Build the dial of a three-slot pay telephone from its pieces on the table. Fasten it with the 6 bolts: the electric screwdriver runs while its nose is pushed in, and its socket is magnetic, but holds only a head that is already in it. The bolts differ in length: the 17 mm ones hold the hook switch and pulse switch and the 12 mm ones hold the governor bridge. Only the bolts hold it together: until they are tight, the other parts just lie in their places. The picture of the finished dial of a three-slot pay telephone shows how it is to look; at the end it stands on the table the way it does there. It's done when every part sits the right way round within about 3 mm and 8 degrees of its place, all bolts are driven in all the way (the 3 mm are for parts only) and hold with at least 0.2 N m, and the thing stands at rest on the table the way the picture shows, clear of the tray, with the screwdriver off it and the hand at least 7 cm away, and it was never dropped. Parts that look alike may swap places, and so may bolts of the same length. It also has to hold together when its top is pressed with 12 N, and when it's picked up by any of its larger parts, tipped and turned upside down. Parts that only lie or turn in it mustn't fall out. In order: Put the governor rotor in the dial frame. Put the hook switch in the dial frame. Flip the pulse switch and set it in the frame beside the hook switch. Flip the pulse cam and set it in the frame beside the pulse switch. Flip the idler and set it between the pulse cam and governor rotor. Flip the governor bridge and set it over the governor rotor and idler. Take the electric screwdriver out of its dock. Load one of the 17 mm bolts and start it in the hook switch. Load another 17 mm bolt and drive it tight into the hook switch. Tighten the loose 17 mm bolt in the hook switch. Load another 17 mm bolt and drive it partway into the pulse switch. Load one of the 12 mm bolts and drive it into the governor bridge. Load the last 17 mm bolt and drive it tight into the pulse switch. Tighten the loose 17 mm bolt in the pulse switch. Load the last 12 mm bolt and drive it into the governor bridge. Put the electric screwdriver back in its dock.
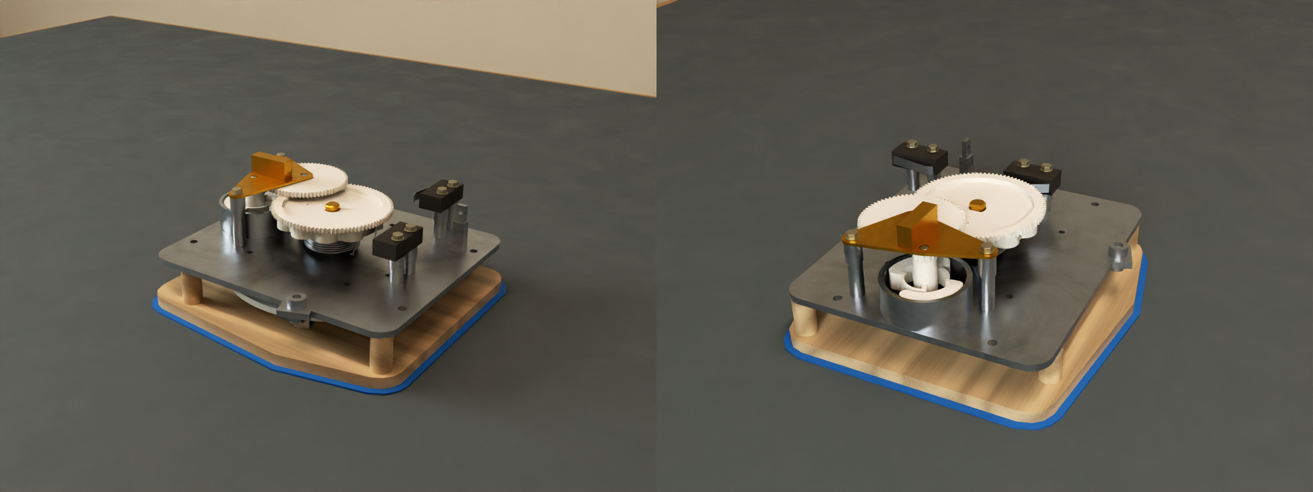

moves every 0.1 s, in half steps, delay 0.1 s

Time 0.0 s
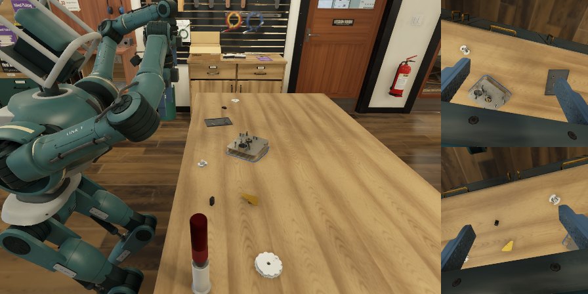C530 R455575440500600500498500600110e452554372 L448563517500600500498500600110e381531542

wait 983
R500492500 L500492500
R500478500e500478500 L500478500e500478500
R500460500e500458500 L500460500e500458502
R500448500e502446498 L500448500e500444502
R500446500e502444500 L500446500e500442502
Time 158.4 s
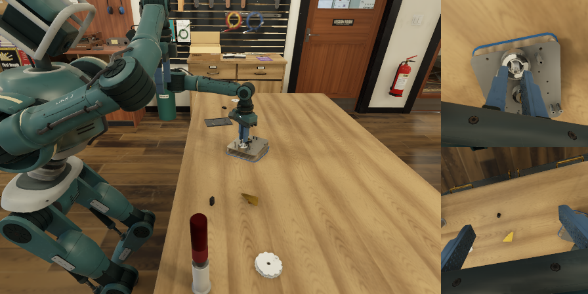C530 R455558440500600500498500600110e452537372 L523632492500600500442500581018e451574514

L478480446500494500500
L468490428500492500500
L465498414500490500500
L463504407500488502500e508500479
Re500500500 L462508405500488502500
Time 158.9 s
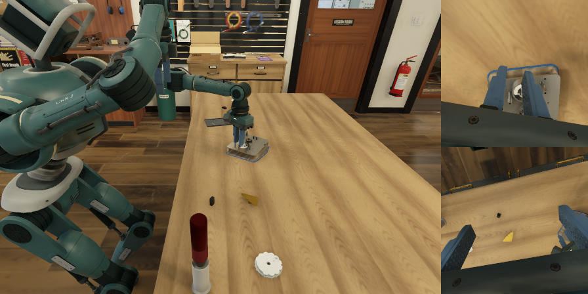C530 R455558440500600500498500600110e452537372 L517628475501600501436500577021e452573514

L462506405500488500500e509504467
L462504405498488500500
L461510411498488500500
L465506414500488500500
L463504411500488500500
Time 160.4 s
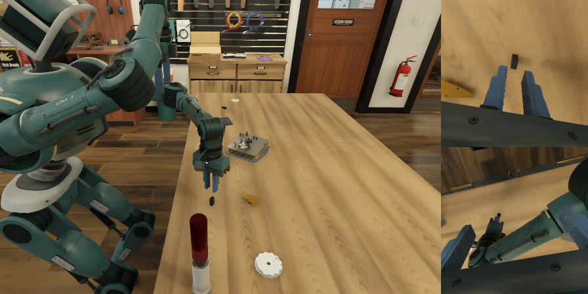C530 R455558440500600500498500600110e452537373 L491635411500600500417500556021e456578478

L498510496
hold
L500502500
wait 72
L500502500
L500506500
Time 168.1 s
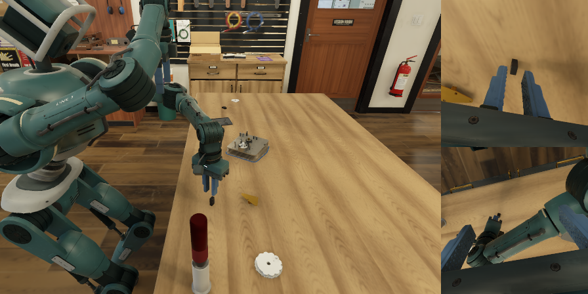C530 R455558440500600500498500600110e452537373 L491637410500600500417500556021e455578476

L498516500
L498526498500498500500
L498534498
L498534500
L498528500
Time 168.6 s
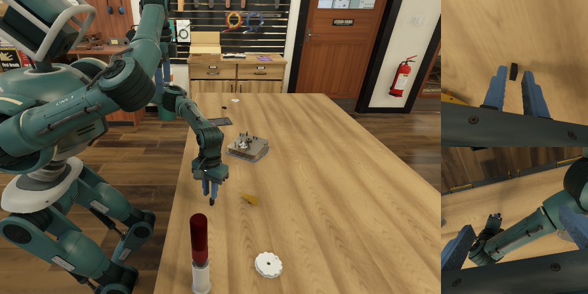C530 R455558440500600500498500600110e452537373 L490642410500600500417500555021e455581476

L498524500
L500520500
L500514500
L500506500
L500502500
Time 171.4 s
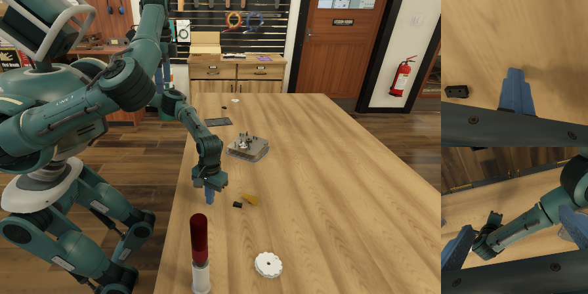C530 R455558440500600500498500600110e452537373 L490648410500600500417500555000e454584475

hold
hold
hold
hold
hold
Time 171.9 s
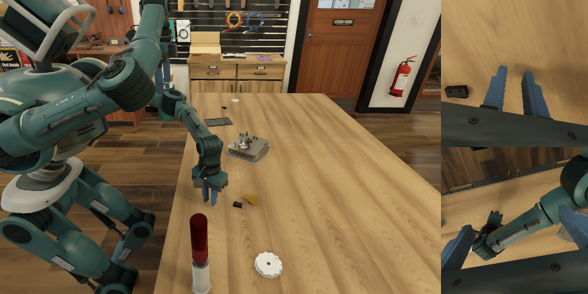C530 R455558440500600500498500600110e452537373 L490648410500600500417500555021e454584475

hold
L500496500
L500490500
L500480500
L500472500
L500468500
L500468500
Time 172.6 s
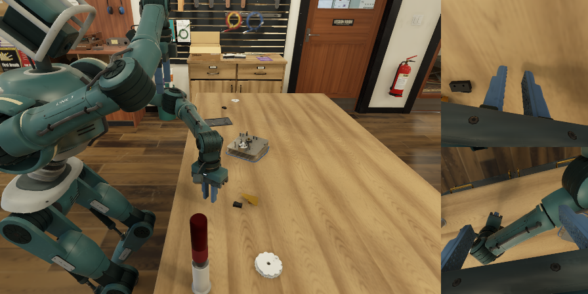C530 R455558440500600500498500600110e452537373 L490644410500600500417500555021e455583476

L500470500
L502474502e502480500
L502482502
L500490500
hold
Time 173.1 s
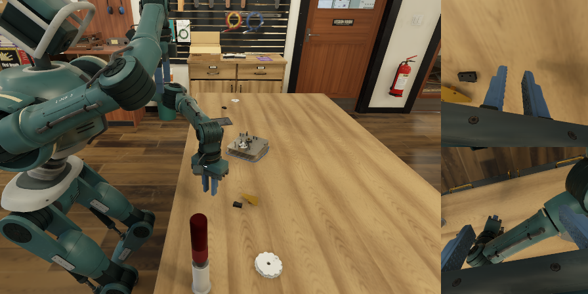C530 R455558440500600500498500600110e452537372 L490637410500600500417500555021e455578476

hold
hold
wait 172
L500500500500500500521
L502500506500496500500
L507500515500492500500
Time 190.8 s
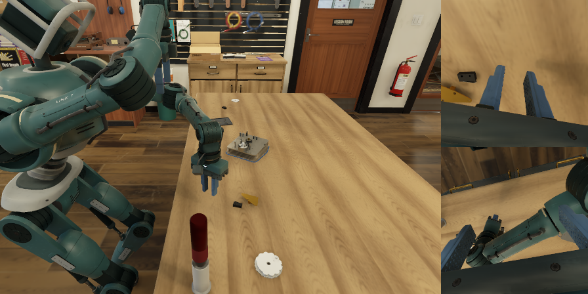C530 R455558440500600500498500600110e452537372 L490637410500600500417500555031e455578476

L515498533500486500500
L522498548500480500500
L529498566500474500500
L534498580500466500500
L537498587500462500500e501494564
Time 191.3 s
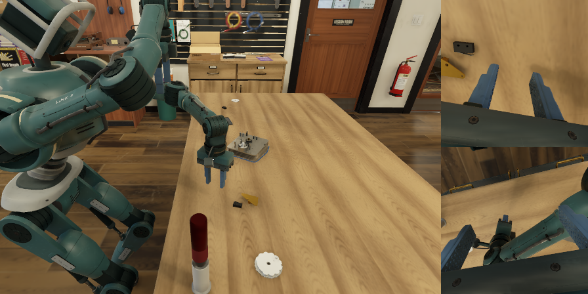C530 R455558440500600500498500600110e452537372 L495637422500600500408500540042e456579484

L537498587500462500500
L532502580500468500500
L527508566500474500500
L520516547500480500500
L514518531500486500500
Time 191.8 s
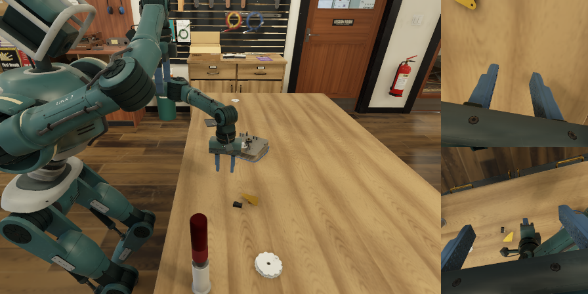C530 R455558440500600500498500600110e452537372 L504638442500600500401500512042e455579499

L507516515
L502512506
L500508500
hold
hold
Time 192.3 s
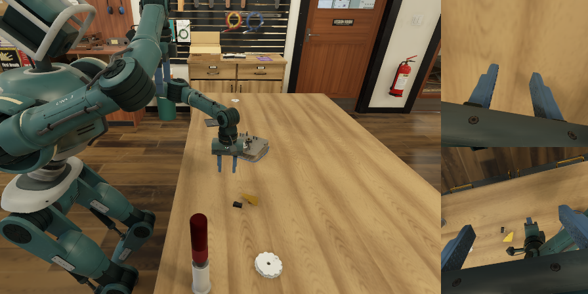C530 R455558440500600500498500600110e452537372 L505641445500600500400500507042e454580501

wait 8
B502500492
B507499476
B512497457
B515496445
B516496441
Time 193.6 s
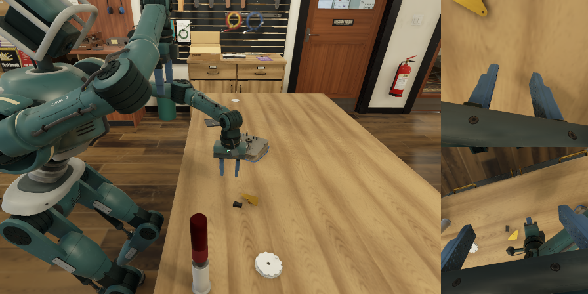C530 R458558434500600500504500600110e451537367 L508641436500600500401500514042e461580495

B515496446
B512497458
B506499478
hold
hold
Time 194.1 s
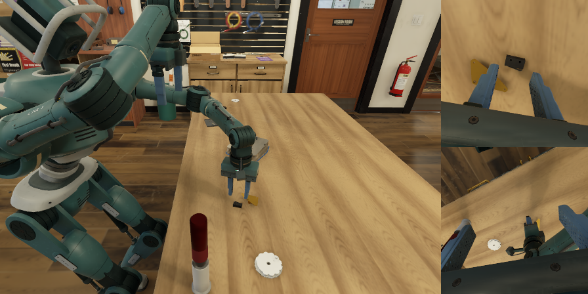C530 R464558416499600500521500598110e446537352 L514641410500600500405500530042e477580476

hold
hold
L500500500
hold
hold
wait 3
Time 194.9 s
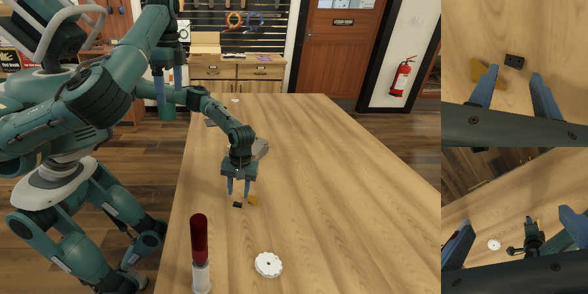C530 R464558417500600500521500598110e446537352 L514641411500600500405500530042e477580477

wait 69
L500504500
L500510500
L500520498
L500530498
L500534498
L502534500
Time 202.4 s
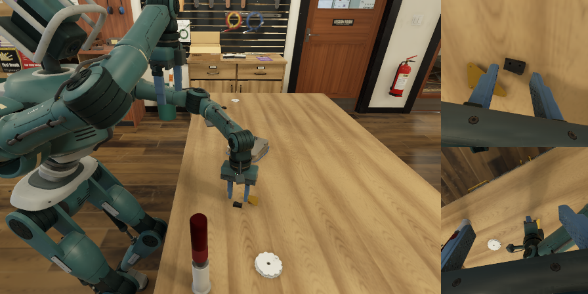C530 R464558417500600500521500598110e446537352 L514646411500600500405500530042e477582476

L502528500
L500524500
L500516500
L500510500
hold
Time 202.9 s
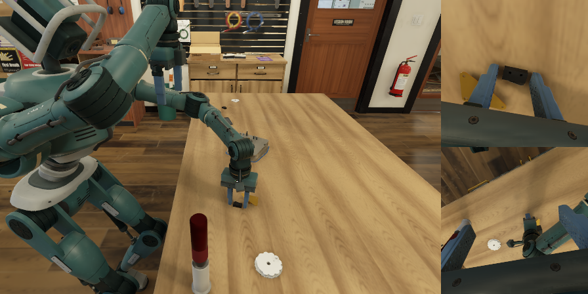C530 R464558417500600500521500598110e446537352 L514652411500600500405500530042e476586475

hold
L500500500500500500460
L500500500500500500460
L500500500500500500461
hold
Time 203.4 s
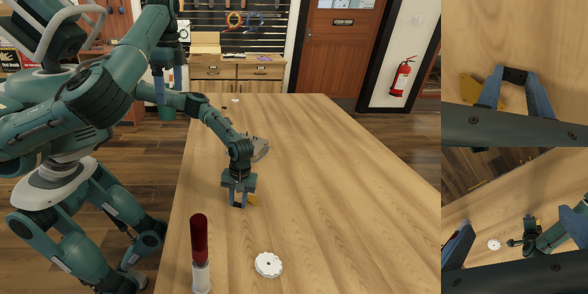C530 R464558417500600500521500598110e446537352 L514652411500600500405500530030e476586475

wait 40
L500498500
L500492500
L500484500
L500474502
L500464506500504500500
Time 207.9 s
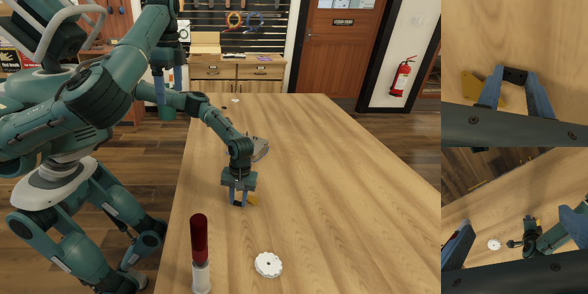C530 R464558417500600500521500598110e446537352 L514650411500600500405500530029e476586475

L501458510500510500500
L502456522500520500500
L503458538500534500500e505472542
L506460556500548500500
L508466572500560502500
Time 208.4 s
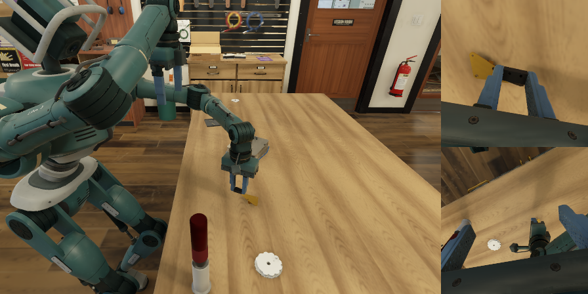C530 R464558417500600500521500598110e446537352 L514639417501600500412501547029e477580481

L508470578500566502500
L508474578500566500500
L508476578502568500500
L508478582502570500500e485480563
L509478584502572502500
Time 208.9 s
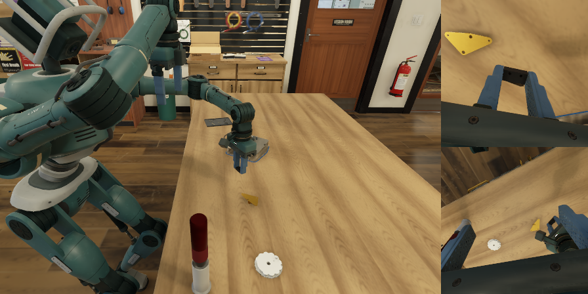C530 R464558417500600500521500598110e446537353 L516632437500600500453500588029e475576498

L509480586500572502500
L509484586500574502500
L509484586500574500500
L509486584502574500500
L509490584502574500500
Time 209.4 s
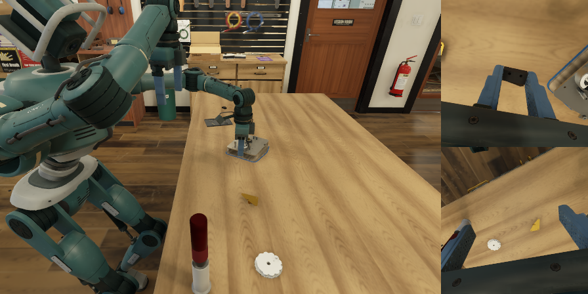C530 R464558417500600500521500598110e446537352 L518627459500600500517500599029e470573514

L508492582500572500500
L506492580500568500500
L506494580502568500500e473488540
L508496580502570500500
L508498582500572502500
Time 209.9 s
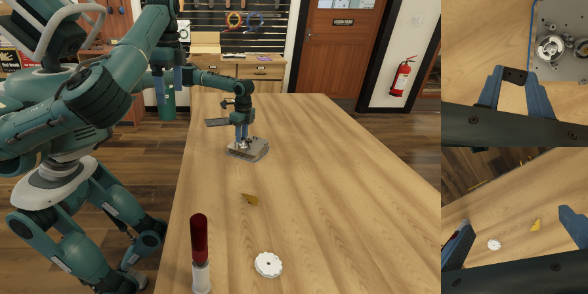C530 R464558417500600500521500598110e446537352 L520625480500600501572499570029e462571527

L509500584500574502500
L509504584502572500500
L510504579502570500500
L510506579502568500500
L508508582500570500500
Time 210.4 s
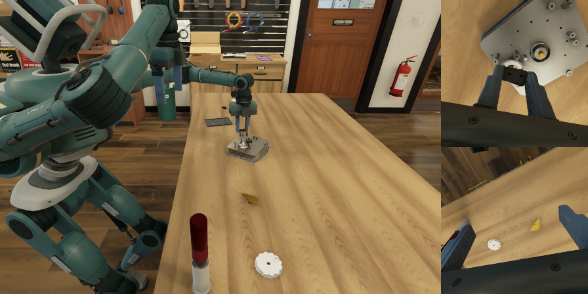C530 R464558417500600500521500598110e446537352 L522625501500600501599500513029e456571534

L508512580500570500500
L508516574500566500500e485496513
L507522562502556500500
L504526548502544500500
L503532532502530500500
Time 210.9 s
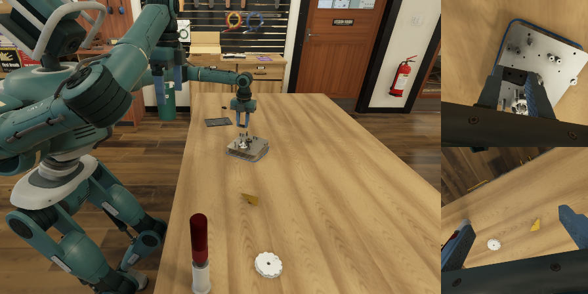C530 R464558417500600500521500598110e446536352 L524630520500600502591500459029e452571538

L501528518500516500500
L501524508
L500516500
L500510498
hold
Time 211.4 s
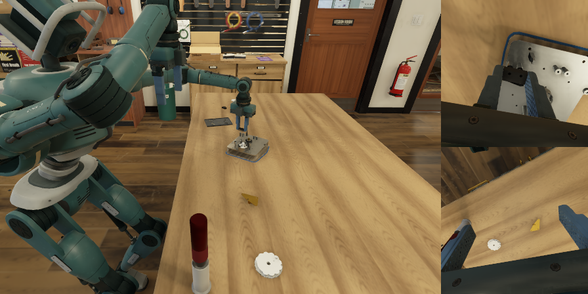C530 R464558417500600500521500598110e446537352 L524636523500600502586501450029e451573538

hold
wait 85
L500502500
L500504500
L500508500
L500510498
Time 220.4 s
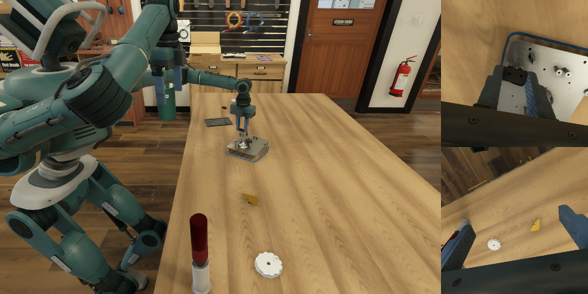C530 R464558417500600500521500598110e446537352 L524636523500600502586500450029e451573538

L500508498
L500506500
L500506502
L500508500
L500506500
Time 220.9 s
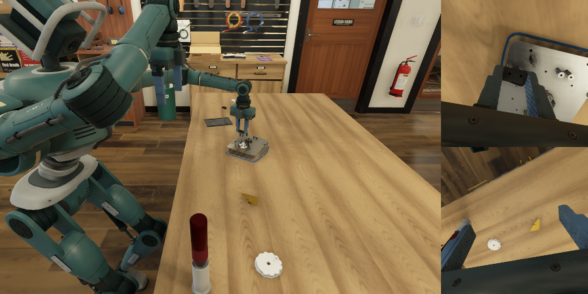C530 R464558417500600500521500598110e446537352 L524639523500600502586501450029e451574538

L500506500
hold
L500500500
hold
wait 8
L500500500500500500514
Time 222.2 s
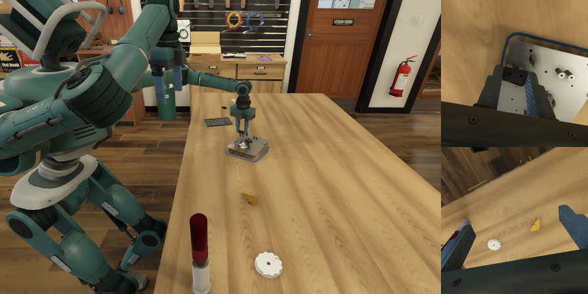C530 R464558417500600500521500598110e446537352 L524639523500600502586501450029e451574538

L500500500500502500508
hold
L500500500500500500500
hold
hold
hold
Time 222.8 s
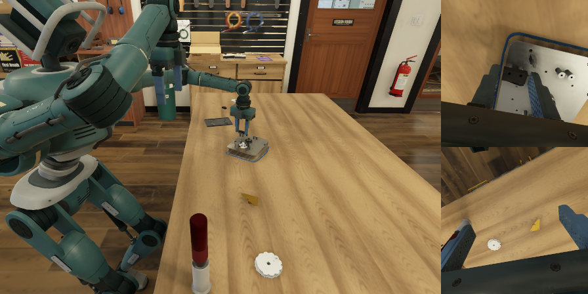C530 R464558417500600500521500598110e446537352 L524639523500600502586501449037e451574538

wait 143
L500496500
L500492500
L500480502
L500472500
L501464492500502500500
L502460480500506500504
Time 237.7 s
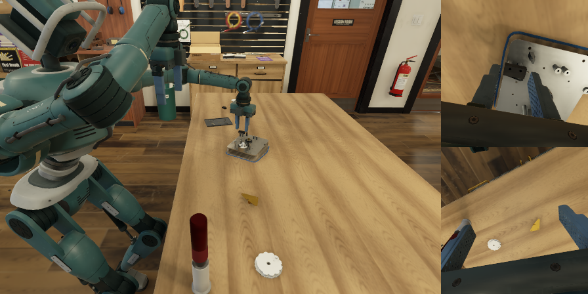C530 R464558417500600500521500598110e446537352 L524634523500600502586500449037e451573539

L505462461500512500500
L508468445500516500500
L510476429500522500500
L513482415500526500500
L513486407500528502500
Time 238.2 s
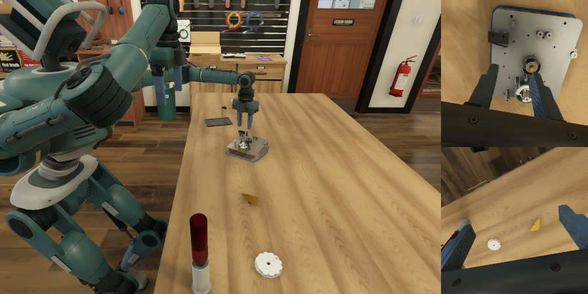C530 R464558417500600500521500598110e446537352 L526626510501600502578500438041e454571536

L513490405498530502500e537494459
L513490409498528500500
L513488413500526500500
L513486411500528500500
L513488407498530500500
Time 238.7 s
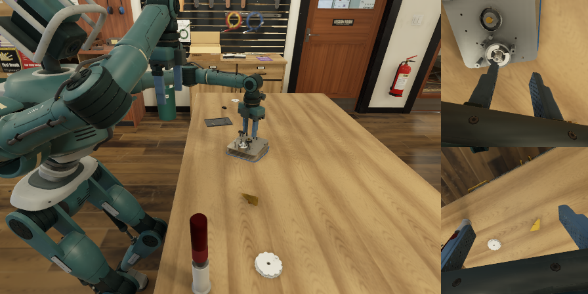C530 R464558417500600500521500598110e446537352 L529623486500600501560501420041e464570525

L513490405498528500500
L513490407500528500500
L512496419500524500500
L511504433500520500500
L506512453500514500500e513498465
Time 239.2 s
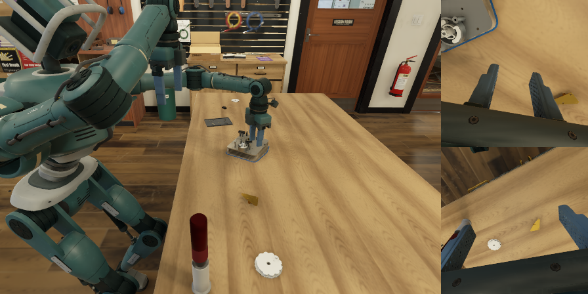C530 R464558417500600500521500598110e446537352 L533621463500600501539501408041e472570509

Re502496498 L504514470498510500500
L503514486e503502490
L502512494500502498500
L500512500
hold
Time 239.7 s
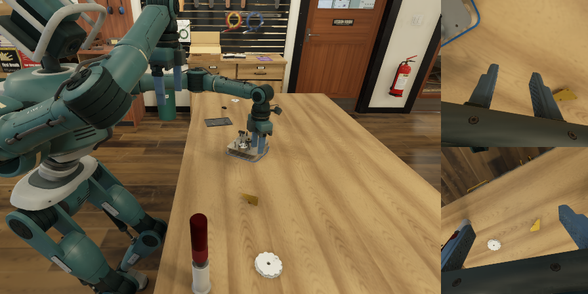C530 R464558417500600500521500598110e446537352 L534624458500600500533500406041e474570503

hold
hold
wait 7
B500501501
B499505503
B499510506
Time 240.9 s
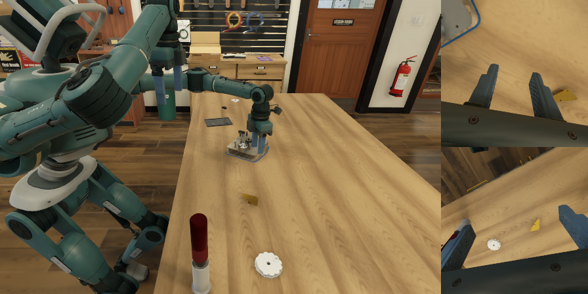C530 R464558418500600500520500598110e446537352 L534624458501600501533500406041e474570504

B498516509
B498521512
B497525514
B496529516
B495532518
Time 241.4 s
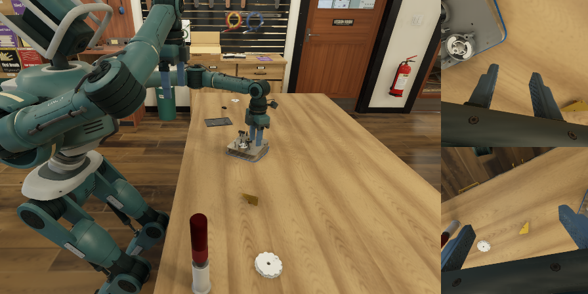C530 R465558431500600500517500599110e449537364 L533624474501600501537500407041e472570516

B495535520
B495537522
B495538522
B495538522
B495538522
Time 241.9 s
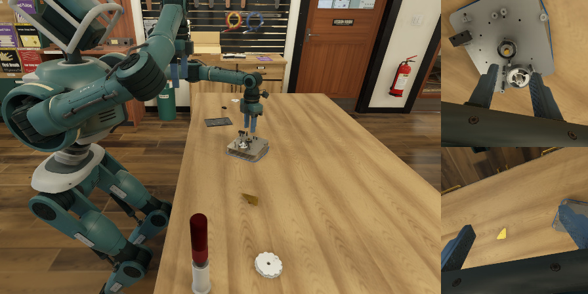C530 R465558457500600500509500600110e455537387 L530624505501600500544500410041e466570541

B495537522
B496535520
B496532518
B496528516
B497524514
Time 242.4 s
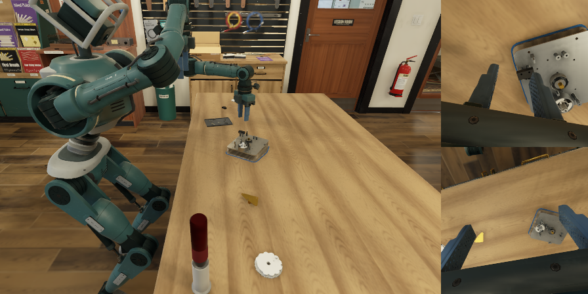C530 R464558481500600500502500600110e459537412 L525624534501600500550500414041e459570566

B498520512
B498515509
B498510506
hold
B500503502
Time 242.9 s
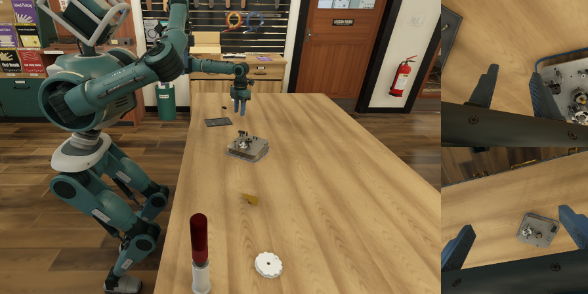C530 R463558493500600500498500600110e460537425 L522624548501600500553500415041e454570579

B501506504
B502512507
B502518510
B502523513
B503527516
